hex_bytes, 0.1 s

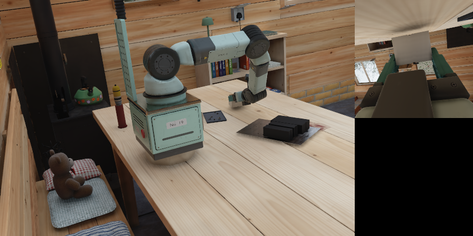R 246 560 1835, -25 32 91, -97 -1 -26, 72. Camera 622, -4 33 94, 99 11 0

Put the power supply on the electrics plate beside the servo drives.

8078377647628D77EE568
